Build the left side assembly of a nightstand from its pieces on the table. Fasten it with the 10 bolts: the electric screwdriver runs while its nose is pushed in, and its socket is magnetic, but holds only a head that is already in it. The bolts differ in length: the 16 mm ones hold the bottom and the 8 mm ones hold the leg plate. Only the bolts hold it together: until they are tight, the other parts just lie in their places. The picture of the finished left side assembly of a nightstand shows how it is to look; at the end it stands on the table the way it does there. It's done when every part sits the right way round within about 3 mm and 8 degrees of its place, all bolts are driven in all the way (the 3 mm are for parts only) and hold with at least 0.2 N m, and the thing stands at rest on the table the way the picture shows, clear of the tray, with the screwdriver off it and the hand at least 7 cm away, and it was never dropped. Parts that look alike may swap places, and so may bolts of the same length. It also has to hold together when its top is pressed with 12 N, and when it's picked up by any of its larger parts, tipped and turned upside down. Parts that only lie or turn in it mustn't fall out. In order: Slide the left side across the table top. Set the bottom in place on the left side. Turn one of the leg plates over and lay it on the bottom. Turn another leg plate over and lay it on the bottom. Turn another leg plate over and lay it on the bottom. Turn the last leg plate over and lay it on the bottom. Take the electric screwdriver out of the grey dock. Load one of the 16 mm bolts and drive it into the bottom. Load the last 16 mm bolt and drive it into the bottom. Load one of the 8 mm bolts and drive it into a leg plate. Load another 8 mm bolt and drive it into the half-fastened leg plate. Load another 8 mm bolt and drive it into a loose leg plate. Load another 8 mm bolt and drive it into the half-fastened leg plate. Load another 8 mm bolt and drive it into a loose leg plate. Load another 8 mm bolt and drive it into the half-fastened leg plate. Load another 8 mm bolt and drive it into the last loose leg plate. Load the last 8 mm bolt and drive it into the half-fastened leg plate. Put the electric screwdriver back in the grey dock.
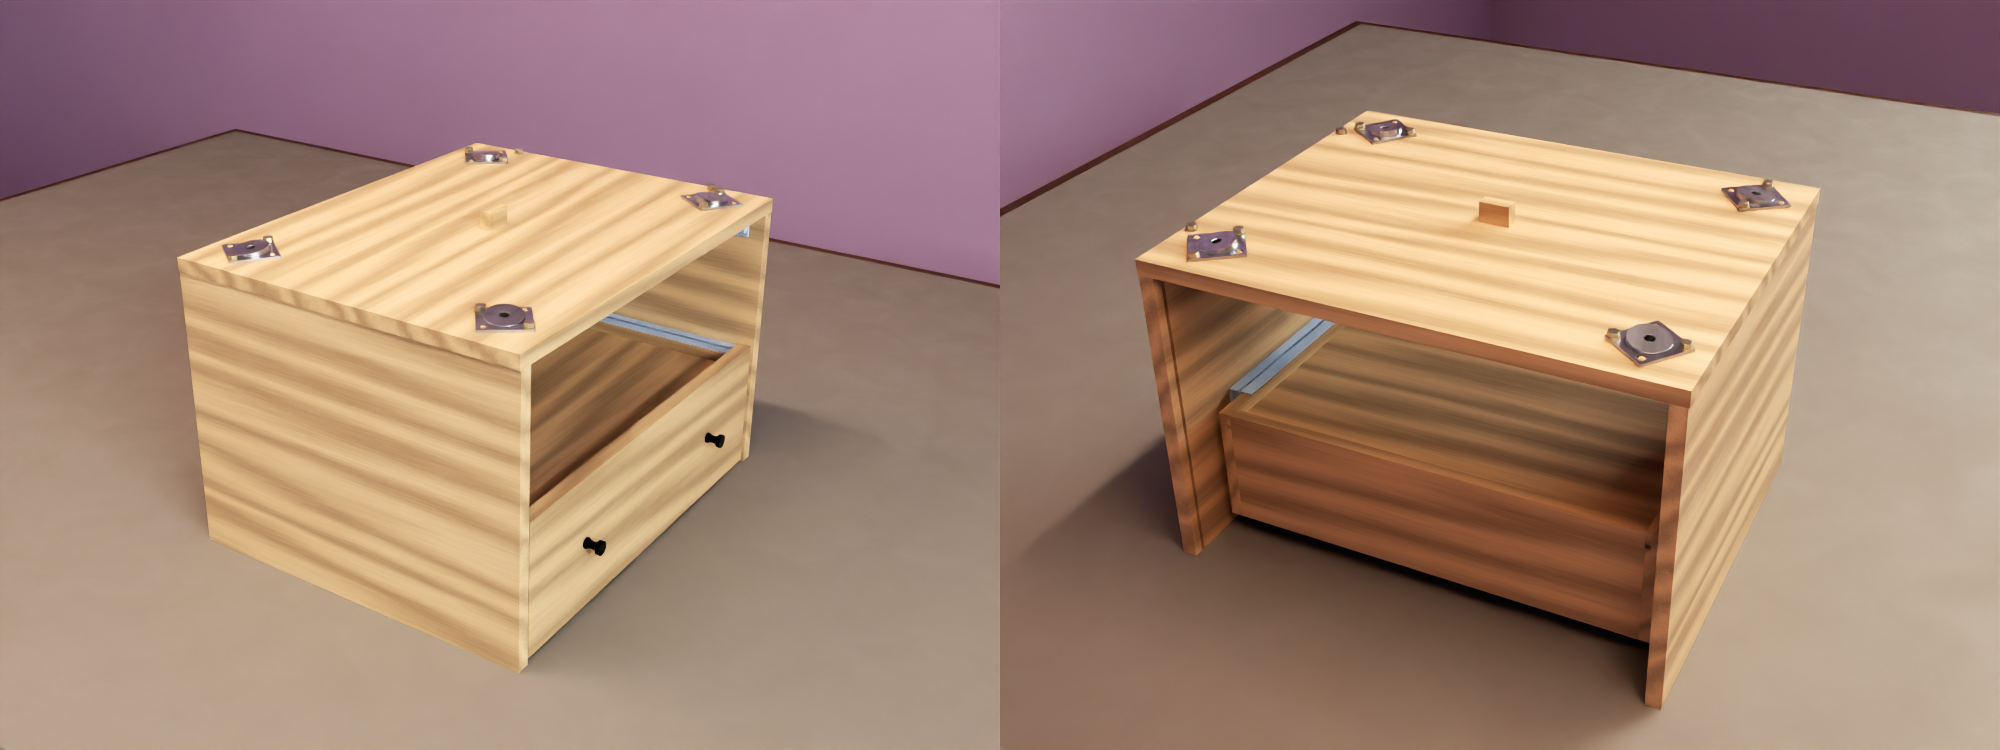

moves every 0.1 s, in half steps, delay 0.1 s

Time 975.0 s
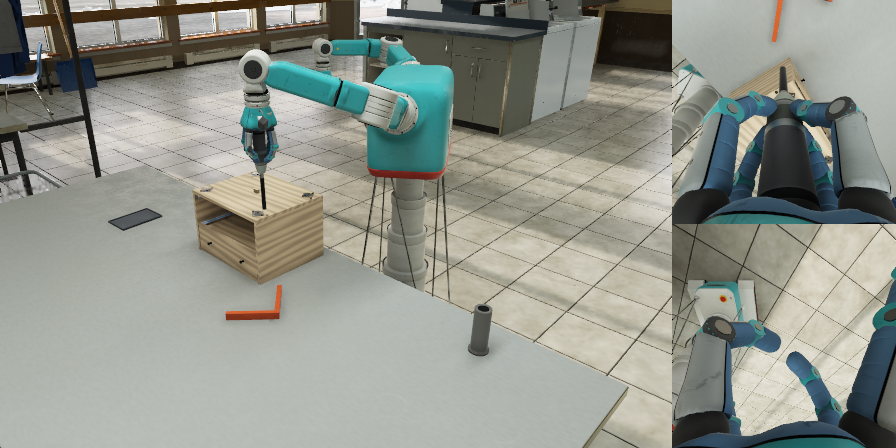C525 R486639855500600500585500553012t500487611i596500608m500513611r410500614e555590874 L454609584500600500449500414021t500515622i517500622m500481622r481500622e522579589

Li464502473m497532478r537502470
Li464502473m497532478r537502470
Li464502473m497532478r537502470
Li464502473m497532478r537502470
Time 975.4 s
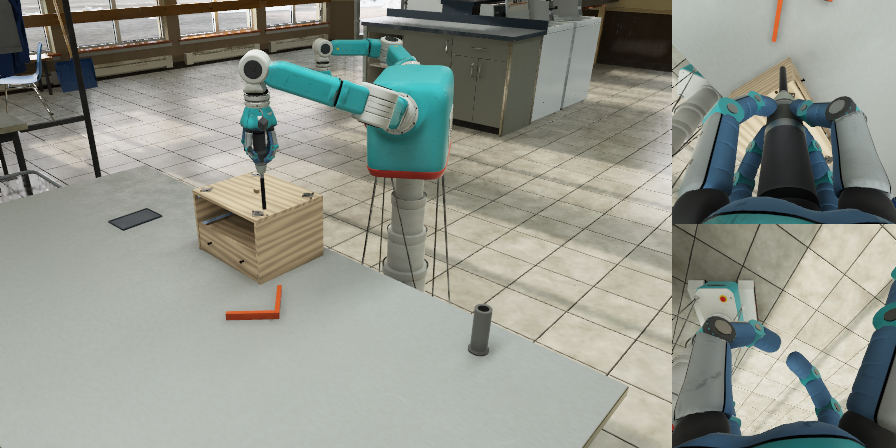C525 R486639855500600500585500553012t500487611i596500608m500513611r410500614e555590874 L454609583500600500449500414021t500515622i517500622m500481622r481500622e522579589

Li464502473m497532478r537502470
Lt499477484i464502472m497532478r537502470
Lt499477484i464502472m497532478r537502470
Lt499477484i464502472m497532478r537502470
